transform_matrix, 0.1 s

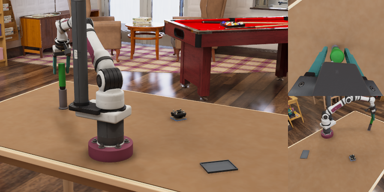R 359 503 188, 22 26 -94, 77 -64 0, 50. Camera -1351 -843 701, 85 44 -28, 46 -89 1
matrix: 0.605 0.765 0.221 0.359 0.721 -0.644 0.256 0.503 0.339 0.005 -0.941 0.188; gripper: 0.050

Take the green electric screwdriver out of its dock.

matrix: 0.605 0.765 0.222 0.359 0.720 -0.644 0.258 0.503 0.340 0.005 -0.940 0.169
